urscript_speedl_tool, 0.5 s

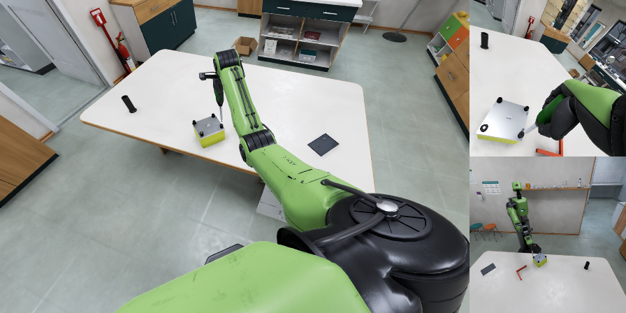R -67 470 629, -2 100 -2, -23 1 97, 28, tips 15 24 124, 24 66 126, 6 67 126, -10 43 56. Base. Head -22 56. Camera 1505, 0 83 56, 100 0 0

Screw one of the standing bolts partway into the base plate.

speedl(in_tool([0.002, 0.020, 0.026, -0.01, -0.01, 0.00]), a=5)
rq_move(221)
set_thumb([0.000, 0.000, 0.000])
set_index([0.000, 0.000, 0.000])
set_middle([0.000, 0.000, 0.000])
set_ring([0.000, 0.000, 0.000])
set_base([0.000, 0.000, 0.000])
set_head([0.00, 0.00])
